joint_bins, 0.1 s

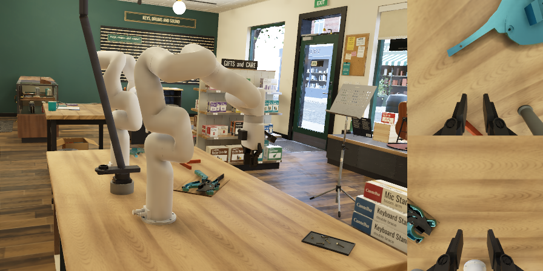R joints -140 23 143 139 -16 60 13, 428 -331 960, 0 0 -100, 0 -100 0, 40. L joints -37 -20 -6 157 0 46 -77, 291 530 875, 0 -6 -100, 56 82 -5, 26. Camera -349 -1552 1293, 42 89 -17, 91 -41 6

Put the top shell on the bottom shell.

128 128 128 128 128 128 128 115 122 135 121 121 127 128 129 75
